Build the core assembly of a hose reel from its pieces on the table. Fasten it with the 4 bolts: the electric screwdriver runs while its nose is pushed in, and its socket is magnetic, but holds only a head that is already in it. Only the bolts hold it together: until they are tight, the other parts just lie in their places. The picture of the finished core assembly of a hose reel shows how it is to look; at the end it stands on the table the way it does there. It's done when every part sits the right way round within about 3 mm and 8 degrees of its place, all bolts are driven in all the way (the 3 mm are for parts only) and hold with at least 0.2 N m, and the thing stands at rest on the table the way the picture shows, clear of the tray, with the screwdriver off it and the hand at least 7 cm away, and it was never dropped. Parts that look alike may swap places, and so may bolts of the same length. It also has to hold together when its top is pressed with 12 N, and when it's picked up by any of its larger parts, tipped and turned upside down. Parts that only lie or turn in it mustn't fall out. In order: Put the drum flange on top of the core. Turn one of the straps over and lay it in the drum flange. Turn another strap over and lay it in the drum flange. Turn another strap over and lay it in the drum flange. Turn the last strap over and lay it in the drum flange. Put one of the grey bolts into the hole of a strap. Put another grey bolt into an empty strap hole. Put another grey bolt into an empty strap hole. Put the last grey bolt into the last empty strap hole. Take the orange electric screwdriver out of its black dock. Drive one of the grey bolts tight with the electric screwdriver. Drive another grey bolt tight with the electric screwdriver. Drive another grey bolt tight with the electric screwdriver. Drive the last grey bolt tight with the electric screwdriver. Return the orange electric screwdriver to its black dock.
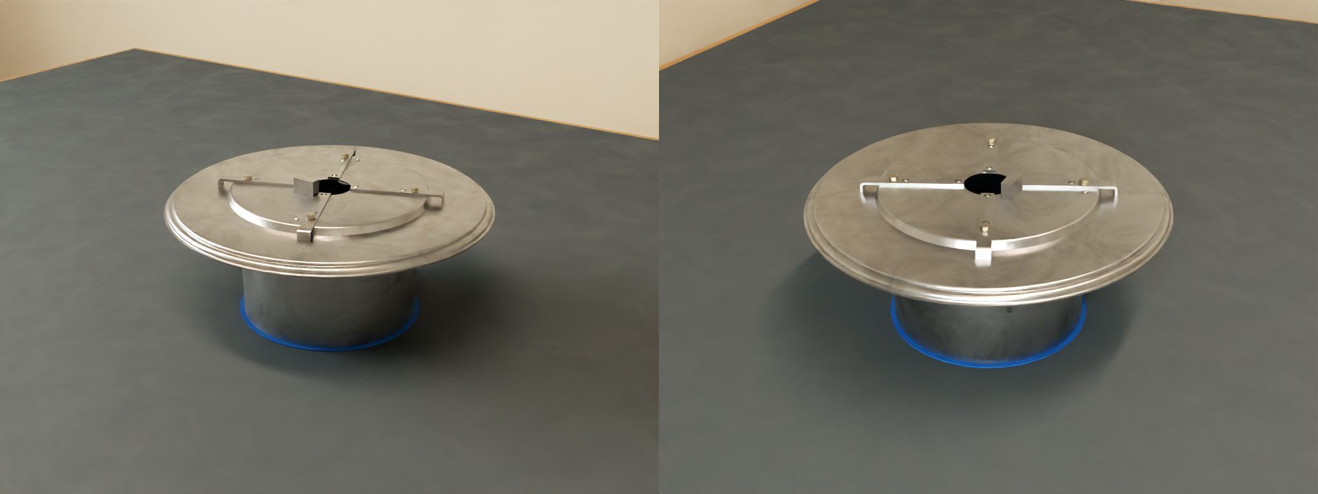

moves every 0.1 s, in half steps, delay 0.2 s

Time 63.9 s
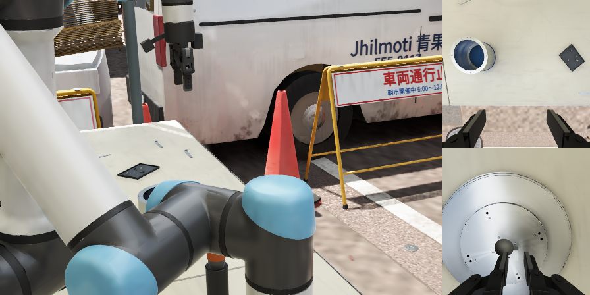C517 R513626381499600500400499494024 L474560580501600500468500595086

R502508501
hold
hold
R500500500498500499476
hold
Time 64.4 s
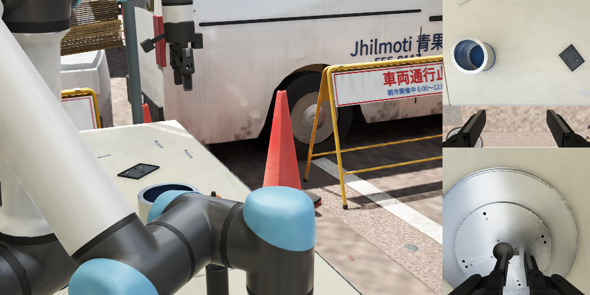C517 R513629382499600500400499494024 L474560580501600500468500595086

hold
hold
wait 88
R500498500 L501502503500502500500
R501488498 L498506511500506500500
R501474498 L494516525500512500460
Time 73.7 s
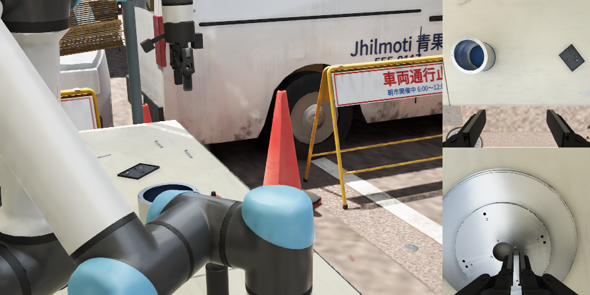C517 R513629382500600499400500494007 L474560580501600500469500595086

R505454503 L487530546500522500460
R510444514 L481546566500532500460
R521444530 L480552575500536500467
R534448548 L481554578500538500500
R547454563500502500500 L479554581501540498500
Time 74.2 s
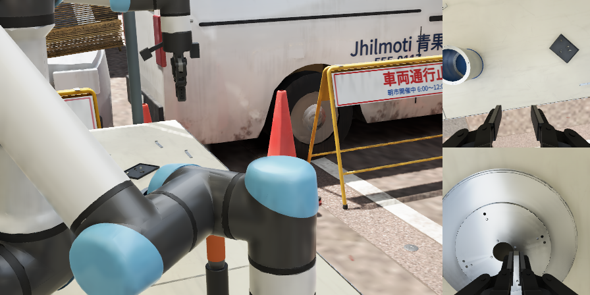C517 R515619384500600500400500494007 L471568592501600500489500599036

R559458575 L477556588501542498500
R555462580501502498500 L478556583503540499500
R549464583 L477554580502538501500
R537470587501502498500 L480550580500538500500
R526476593 L483552582501540498500
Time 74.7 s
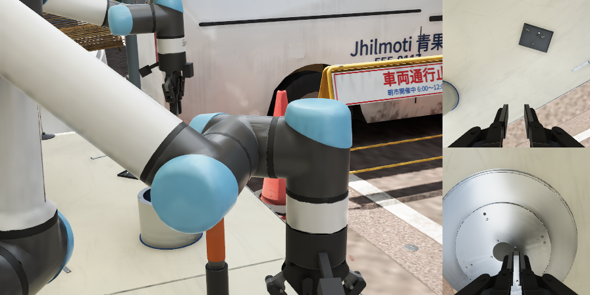C517 R528608403499600499400499496007 L465583615500600500527500596025

R516476593501502498500 L482552584503540499500
R509474594 L480554587503542499500
R503478592501502498500 L481554585503540499500
R500482590 L482552584502538501500
R496482592503502499500 L478556586500540500500
